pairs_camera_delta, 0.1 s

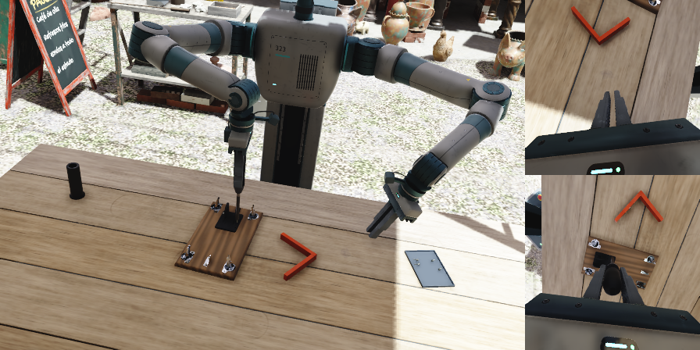R -66 12 1411, -6 84 54, -13 53 -84, 33. L 323 166 1452, -45 70 56, -21 -69 69, 11. Base. Camera 982, 8 -84 -54

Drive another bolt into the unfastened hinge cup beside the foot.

R: position x=-3 y=+9 z=+7 rotation rx=+0.2 ry=-0.1 rz=+0.2 grip=-10 | L: position x=+75 y=+15 z=+0 rotation rx=+1.8 ry=-0.7 rz=-12.9 | base forward=+0 left=+0 turn_left=+0.0
